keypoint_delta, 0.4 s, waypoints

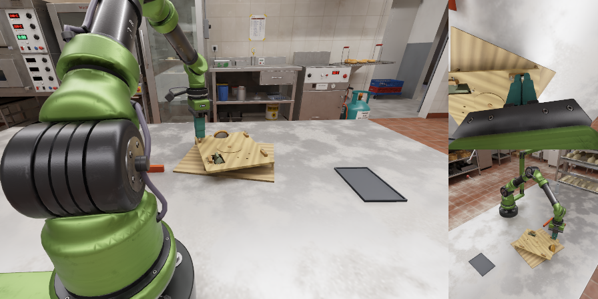R -87 256 674, 0 100 0, -39 0 92, 6. Camera 314, -1 43 90, 100 1 0

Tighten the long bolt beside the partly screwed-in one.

R501500496487500495516500508
